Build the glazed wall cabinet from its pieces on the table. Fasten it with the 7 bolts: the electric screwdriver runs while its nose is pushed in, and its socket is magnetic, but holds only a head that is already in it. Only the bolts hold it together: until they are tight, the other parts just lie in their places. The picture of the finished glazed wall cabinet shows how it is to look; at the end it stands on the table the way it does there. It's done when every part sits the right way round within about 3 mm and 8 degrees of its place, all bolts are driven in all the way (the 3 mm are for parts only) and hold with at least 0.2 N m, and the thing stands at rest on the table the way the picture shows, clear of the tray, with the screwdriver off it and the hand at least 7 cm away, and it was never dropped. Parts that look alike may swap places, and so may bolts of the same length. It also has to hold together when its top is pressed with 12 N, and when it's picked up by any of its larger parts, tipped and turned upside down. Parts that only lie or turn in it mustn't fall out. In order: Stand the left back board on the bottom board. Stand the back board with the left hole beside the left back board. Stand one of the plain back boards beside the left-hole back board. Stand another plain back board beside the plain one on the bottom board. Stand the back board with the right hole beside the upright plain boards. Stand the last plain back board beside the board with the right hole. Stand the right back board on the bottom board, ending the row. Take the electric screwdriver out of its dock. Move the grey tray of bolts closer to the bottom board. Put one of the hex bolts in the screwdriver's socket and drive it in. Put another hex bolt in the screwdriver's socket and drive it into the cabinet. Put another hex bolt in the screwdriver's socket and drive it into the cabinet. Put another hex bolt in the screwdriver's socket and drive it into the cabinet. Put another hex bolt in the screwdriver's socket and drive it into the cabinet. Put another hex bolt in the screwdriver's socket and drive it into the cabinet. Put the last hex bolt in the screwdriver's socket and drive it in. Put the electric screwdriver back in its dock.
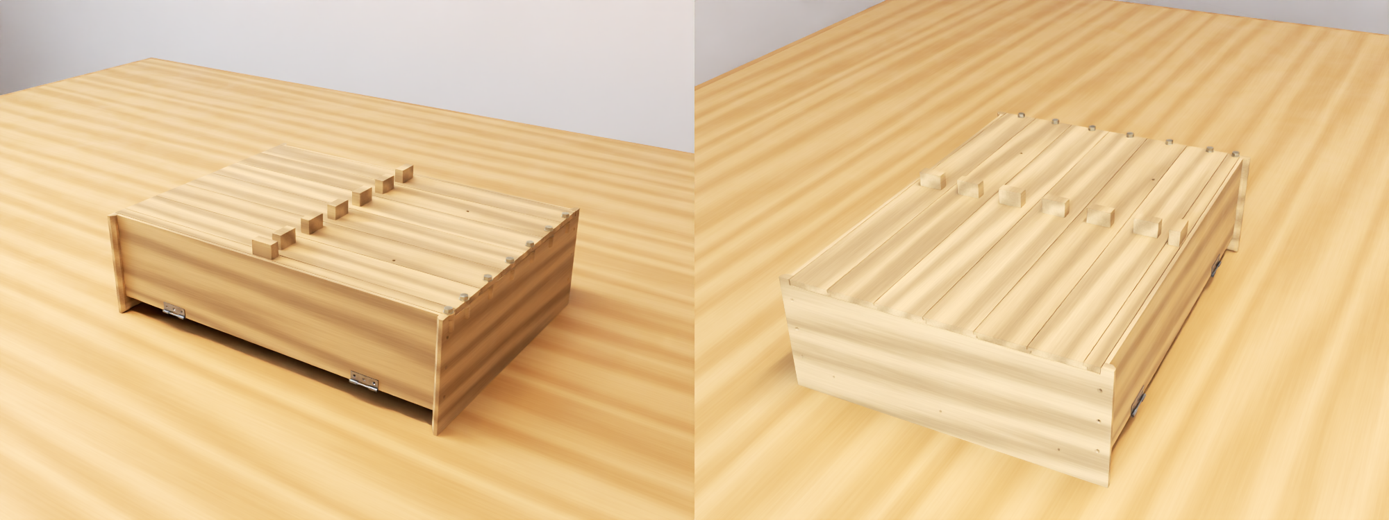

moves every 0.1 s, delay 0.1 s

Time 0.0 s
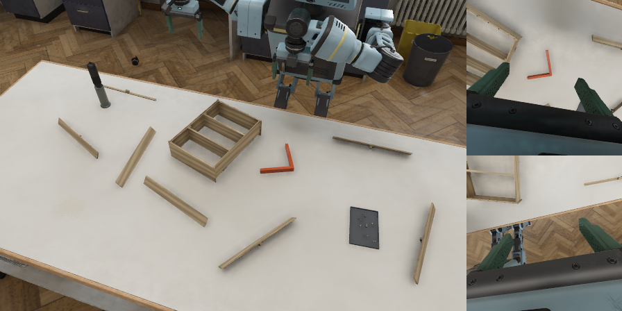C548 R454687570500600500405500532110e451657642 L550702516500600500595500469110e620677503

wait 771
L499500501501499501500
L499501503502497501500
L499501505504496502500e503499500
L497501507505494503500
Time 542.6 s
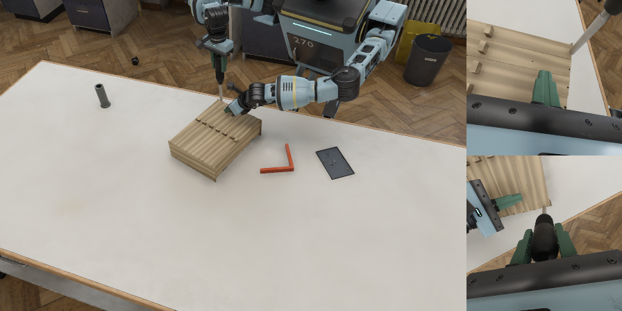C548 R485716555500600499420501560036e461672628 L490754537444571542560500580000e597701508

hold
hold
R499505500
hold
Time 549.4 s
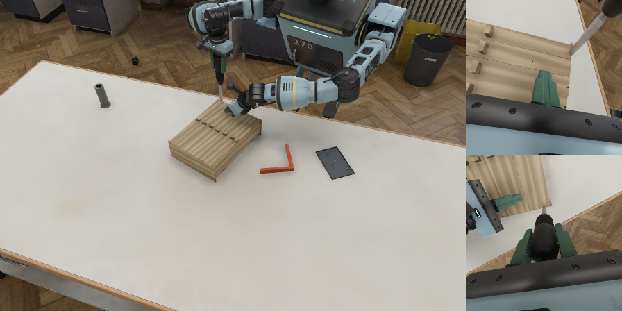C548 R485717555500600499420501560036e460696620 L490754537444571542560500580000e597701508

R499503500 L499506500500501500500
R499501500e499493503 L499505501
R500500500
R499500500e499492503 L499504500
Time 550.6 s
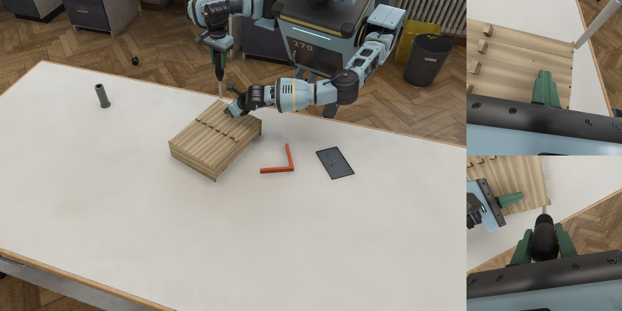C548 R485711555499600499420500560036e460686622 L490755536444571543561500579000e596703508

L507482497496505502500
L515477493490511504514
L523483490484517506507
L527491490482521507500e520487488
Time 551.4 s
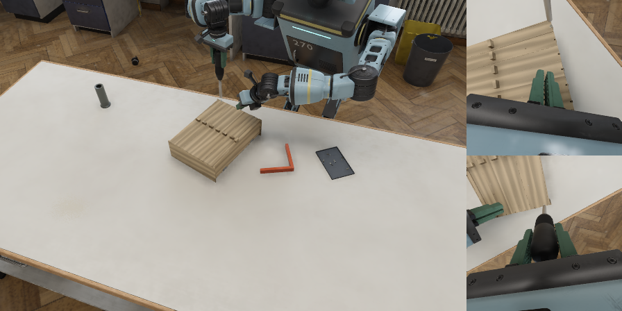C548 R485711555499600499420500560036e460685622 L505745530450578538584533543006e609694500

R510481493498497497500e505478498 L529497487483525505500
R523481483496492494500e508477491 L529501488483525505503e521499492
R534483475494488493500 L530502488484526505500
R541486469492487492500e510492477 L529498488484526505500
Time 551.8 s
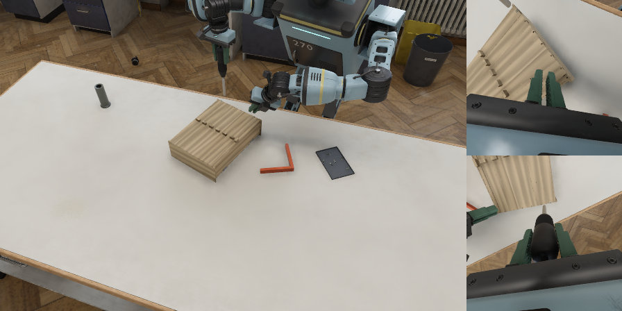C548 R489704551504600497417505555036e462677621 L518744524458584534589545498008e618692496

R543494468492486491500 L530504488484526504500
R542491468491486491500 L528502487485526504500
R541491469490486492500e512502475 L529504487486527504500
R539490469490487493500 L529503487485527504500
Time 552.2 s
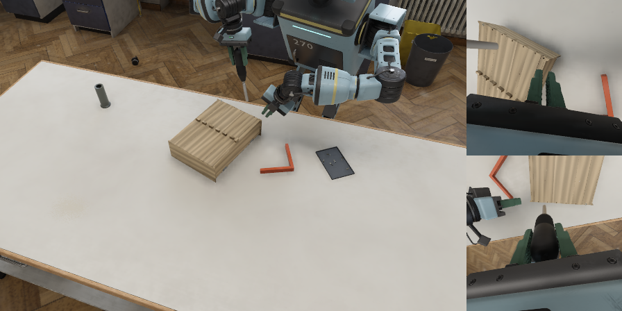C548 R508700538518597487409522535036e467676609 L531744518464589529576546454008e628691494

R533491474491489494500 L529504487486527503500
R526493479493491495500 L529505487487528502500
R519495485494494496500 L529505487487528502500e520498498
R515496489496495497500e505500493 L528505487488528502500
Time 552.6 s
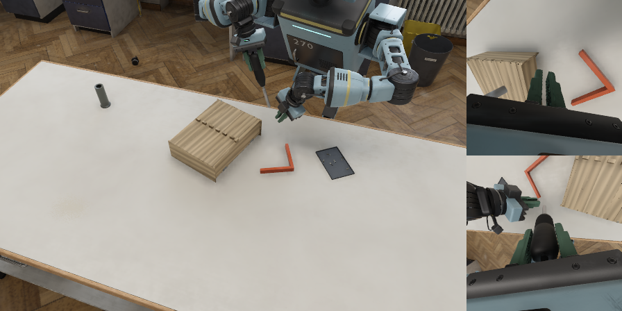C548 R522696526530593479407534516036e473677600 L544746512470592523546536419008e637691493

R510497493497497498500 L528505488489529501500
R507497496498498499500 L528506487489529501500
R503501498499499499500 L530510488490529499500
R502497498 L529506487490529500500
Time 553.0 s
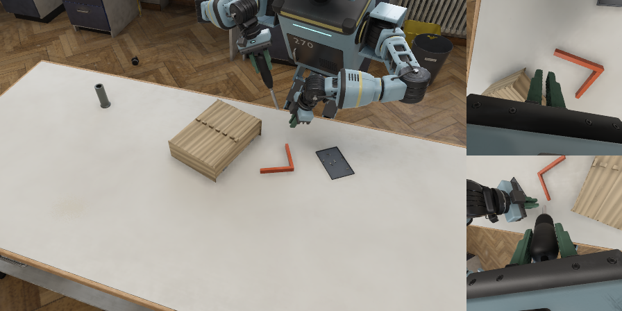C548 R527696522534591476408537509036e474677597 L557749507477595519506520402008e646690493

L529508487490529500500
L529510488491530499500
L529510487491530499500
L529511487492530499500
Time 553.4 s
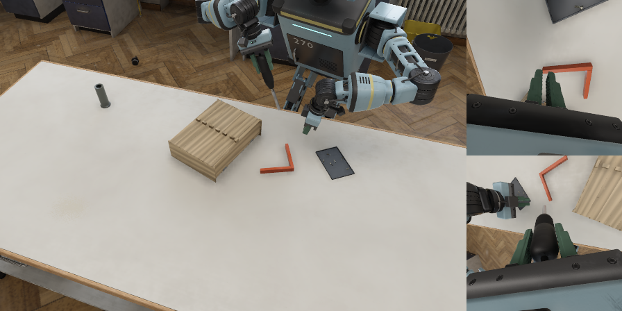C548 R528695522535591475408538509036e475677597 L569752501484598513462507408008e655692493

L528512487492530498500
L528512487492530498500e517500503
L528512488493530497500
L529512488494529497500
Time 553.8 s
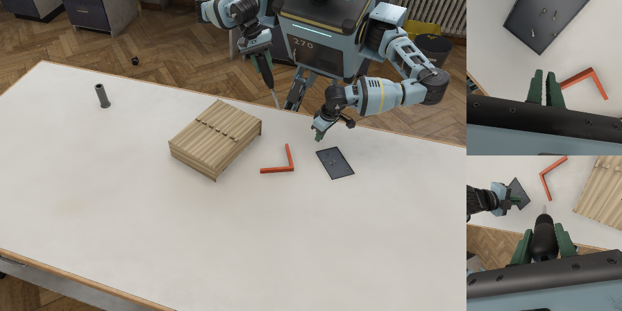C548 R528695522535591475408538509036e475677597 L582757495491599507425498434008e663693494

L526511488496527497500
L523511490497523496500
L518511492497518497500
L514512494498514498500
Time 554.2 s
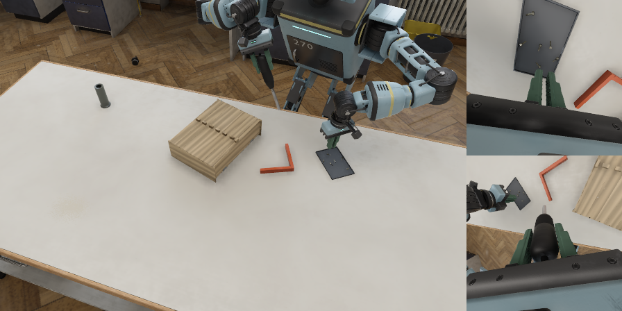C548 R528695522534591475408538509036e475677597 L593762490498600502405499469008e670695496

L508513496499509499500
L503513498
L501511499499501500500e499500499
R500499500e500497502 L501507500
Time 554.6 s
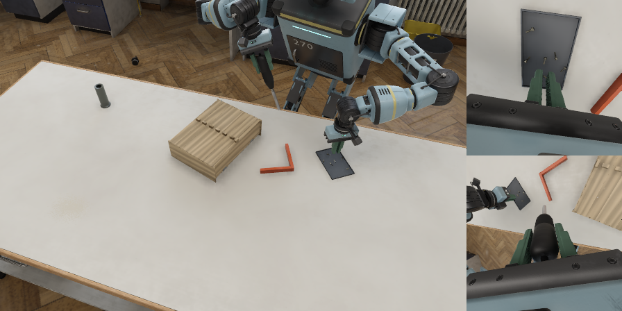C548 R528695522535591475408538509036e475677597 L597768489500600501401500483008e672697497

L500503501
L500502500
hold
hold
